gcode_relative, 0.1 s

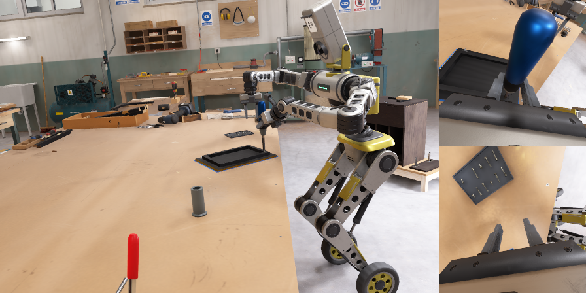R 352 -354 123, 1 0 -100, -99 14 -1, 45. L 412 13 148, 24 -82 -52, -96 -28 0, 34. Base. Camera 937 1622 521, -19 -95 -26, -97 22 -8

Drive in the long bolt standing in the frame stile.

T2 G91 G1 X0.0 Y0.4 Z-0.2 A0.0 B0.0 C0.0 S24.5
